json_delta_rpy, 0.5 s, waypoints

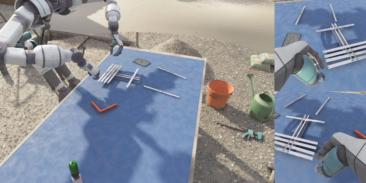R 505 -228 116, -34 45 -83, 93 1 -37, 12, tips 21 42 153, 33 74 155, 9 74 154. L 504 168 116, -33 -45 -83, -93 0 37, 12, tips 21 -42 153, 33 -75 155, 9 -74 154. Base. Camera 1241 -1423 968, -24 77 -59, 95 31 2

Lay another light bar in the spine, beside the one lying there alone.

{"right": {"position": {"x": 0.1, "y": 0.0, "z": 0.0}, "thumb": {"thumb_x": 0.0, "thumb_y": -0.3, "thumb_z": 0.3}, "index": {"index_x": 0.0, "index_y": -0.1, "index_z": 0.0}, "middle": {"middle_x": 0.0, "middle_y": 0.2, "middle_z": 0.1}}, "left": {"position": {"x": -0.2, "y": -0.1, "z": 0.0}, "grip": 0.11, "thumb": {"thumb_x": -0.1, "thumb_y": 0.4, "thumb_z": 0.4}, "index": {"index_x": 0.7, "index_y": -0.2, "index_z": 0.8}, "middle": {"middle_x": 0.0, "middle_y": 0.2, "middle_z": 0.6}}, "base": {"forward": 19.6, "left": -26.8, "turn_left": 0.1}}
